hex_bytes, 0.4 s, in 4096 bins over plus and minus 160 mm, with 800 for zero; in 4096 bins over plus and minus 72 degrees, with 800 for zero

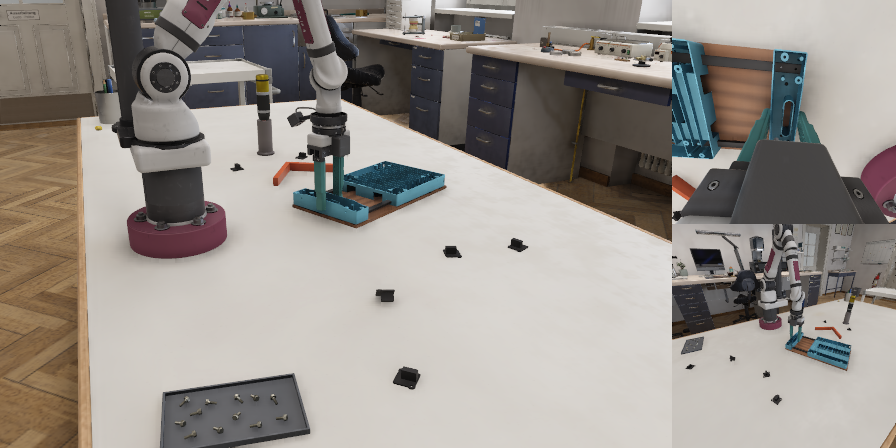R -13 396 1092, 0 100 -1, -67 0 -75, 37. Camera 1186, 0 38 93, 100 0 0

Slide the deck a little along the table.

6AC8508007FE7FD8EBFF4
